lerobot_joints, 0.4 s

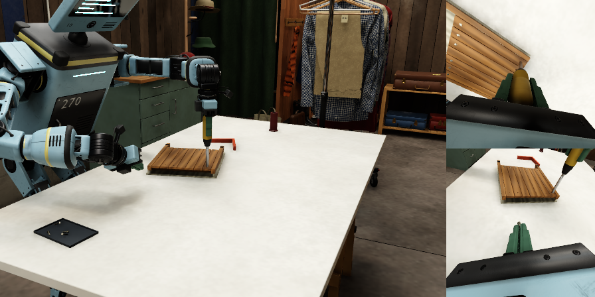R joints 77 51 -59 93 120 -61 83, 510 -168 854, -3 85 -53, 90 25 35, 2. L joints 118 11 -86 57 88 -93 -93, 631 82 933, 0 0 -100, 65 -76 0, 34. Torso joints 393. Base. Camera 1361 -1259 1328, -43 86 -29, 89 45 2
{"right_j1.pos": 77.1, "right_j2.pos": 51.5, "right_j3.pos": -59.2, "right_j4.pos": 92.6, "right_j5.pos": 119.9, "right_j6.pos": -61.3, "right_j7.pos": 82.7, "right_grip.pos": 2, "left_j1.pos": 117.9, "left_j2.pos": 10.6, "left_j3.pos": -86.4, "left_j4.pos": 57.1, "left_j5.pos": 88.2, "left_j6.pos": -93.2, "left_j7.pos": -93.4, "left_grip.pos": 31, "t1.pos": 392.8, "forward.pos": 0.0, "left.pos": 0.0, "turn_left.pos": 0.0}

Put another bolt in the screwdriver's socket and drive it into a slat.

{"right_j1.pos": 73.7, "right_j2.pos": 45.5, "right_j3.pos": -58.6, "right_j4.pos": 91.7, "right_j5.pos": 128.1, "right_j6.pos": -55.0, "right_j7.pos": 89.6, "right_grip.pos": 0, "left_j1.pos": 117.5, "left_j2.pos": 10.9, "left_j3.pos": -86.5, "left_j4.pos": 57.6, "left_j5.pos": 88.0, "left_j6.pos": -92.5, "left_j7.pos": -93.3, "left_grip.pos": 22, "t1.pos": 392.1, "forward.pos": 0.0, "left.pos": -0.1, "turn_left.pos": 0.0}
